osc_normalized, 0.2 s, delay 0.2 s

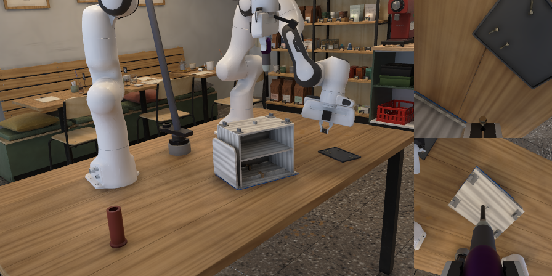R 467 38 1231, 1 1 -100, 37 -93 0, 36. L 541 308 879, -8 -21 -97, 92 36 -16, 2. Camera 1324 -1063 1343, -70 65 -30, 69 72 -6

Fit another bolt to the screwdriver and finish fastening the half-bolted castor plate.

[-0.039, -0.031, -0.020, 0.002, 0.003, -0.023, 0.33, -0.059, -0.170, 0.120, -0.135, 0.279, 0.418, 1.00]
